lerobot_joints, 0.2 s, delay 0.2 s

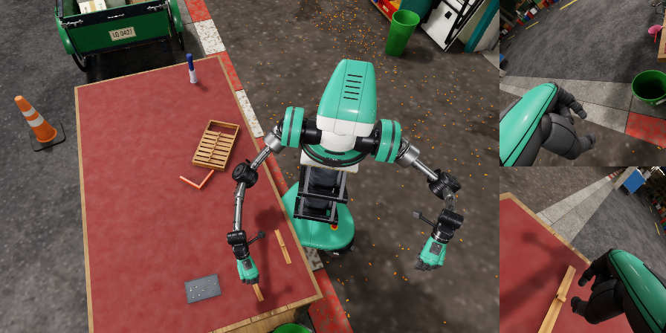R joints 58 37 -32 69 66 -66 -27, 667 -266 79, 5 3 -100, 81 58 6, 9, tips 15 30 124, 16 64 124, 6 43 73, -10 40 65, -21 39 59. L joints 54 61 -15 103 70 -88 7, 541 350 261, 0 -1 -100, -96 26 0, 14, tips 15 -26 124, 15 -67 126, 6 -43 75, -10 -40 66, -21 -39 59. Torso joints 206. Base. Camera 1111 -159 1579, -55 -13 -83, -20 98 -2
{"right_j1.pos": 58.3, "right_j2.pos": 36.6, "right_j3.pos": -31.6, "right_j4.pos": 68.8, "right_j5.pos": 65.8, "right_j6.pos": -65.6, "right_j7.pos": -27.2, "right_grip.pos": 9, "right_thumb_x.pos": 15.4, "right_thumb_y.pos": 30.0, "right_thumb_z.pos": 123.5, "right_index_x.pos": 15.9, "right_index_y.pos": 64.0, "right_index_z.pos": 124.3, "right_middle_x.pos": 6.4, "right_middle_y.pos": 43.2, "right_middle_z.pos": 72.9, "right_ring_x.pos": -10.0, "right_ring_y.pos": 40.0, "right_ring_z.pos": 64.8, "right_little_x.pos": -21.3, "right_little_y.pos": 39.2, "right_little_z.pos": 58.5, "left_j1.pos": 53.6, "left_j2.pos": 61.4, "left_j3.pos": -14.7, "left_j4.pos": 103.4, "left_j5.pos": 69.8, "left_j6.pos": -88.2, "left_j7.pos": 6.8, "left_grip.pos": 15, "left_thumb_x.pos": 15.3, "left_thumb_y.pos": -26.0, "left_thumb_z.pos": 123.9, "left_index_x.pos": 15.3, "left_index_y.pos": -67.0, "left_index_z.pos": 125.6, "left_middle_x.pos": 6.5, "left_middle_y.pos": -43.4, "left_middle_z.pos": 74.5, "left_ring_x.pos": -9.9, "left_ring_y.pos": -39.9, "left_ring_z.pos": 66.1, "left_little_x.pos": -21.0, "left_little_y.pos": -38.8, "left_little_z.pos": 59.2, "t1.pos": 205.9, "forward.pos": 0.0, "left.pos": 0.0, "turn_left.pos": 0.0}

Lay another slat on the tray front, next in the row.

{"right_j1.pos": 58.3, "right_j2.pos": 36.5, "right_j3.pos": -31.6, "right_j4.pos": 68.8, "right_j5.pos": 65.8, "right_j6.pos": -65.6, "right_j7.pos": -27.2, "right_grip.pos": 14, "right_thumb_x.pos": 15.0, "right_thumb_y.pos": 27.5, "right_thumb_z.pos": 124.4, "right_index_x.pos": 15.1, "right_index_y.pos": 66.5, "right_index_z.pos": 125.2, "right_middle_x.pos": 6.4, "right_middle_y.pos": 43.2, "right_middle_z.pos": 74.7, "right_ring_x.pos": -10.0, "right_ring_y.pos": 40.0, "right_ring_z.pos": 66.5, "right_little_x.pos": -21.2, "right_little_y.pos": 39.2, "right_little_z.pos": 60.2, "left_j1.pos": 53.6, "left_j2.pos": 61.4, "left_j3.pos": -14.7, "left_j4.pos": 103.4, "left_j5.pos": 69.8, "left_j6.pos": -88.2, "left_j7.pos": 6.8, "left_grip.pos": 15, "left_thumb_x.pos": 15.4, "left_thumb_y.pos": -25.8, "left_thumb_z.pos": 123.9, "left_index_x.pos": 15.5, "left_index_y.pos": -66.8, "left_index_z.pos": 125.0, "left_middle_x.pos": 6.5, "left_middle_y.pos": -43.3, "left_middle_z.pos": 74.5, "left_ring_x.pos": -9.9, "left_ring_y.pos": -40.0, "left_ring_z.pos": 65.6, "left_little_x.pos": -20.9, "left_little_y.pos": -38.7, "left_little_z.pos": 59.2, "t1.pos": 205.9, "forward.pos": 0.0, "left.pos": 0.0, "turn_left.pos": 0.0}
